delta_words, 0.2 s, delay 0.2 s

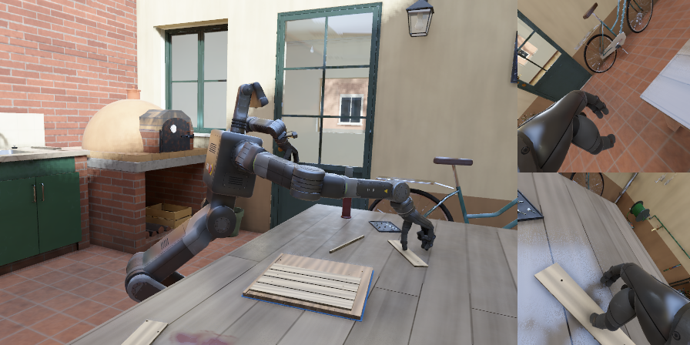R 542 415 1264, 0 100 0, 97 0 24, 62, tips 15 8 124, 24 85 125, 6 85 125, -10 40 66, -21 39 60. L 171 244 1979, -1 100 0, -69 -1 -72, 39, tips 15 -20 124, 24 -74 126, 6 -74 126, -10 -40 66, -21 -39 60. Base. Camera 1198, 0 14 99, 100 -3 0

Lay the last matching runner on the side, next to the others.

R left 13 near 3 cw 6 close 13t501513500i499494500m500494500r500500499l500500499 L right 0t500501500i500500500m500500500r500501501l500499499 B500500500
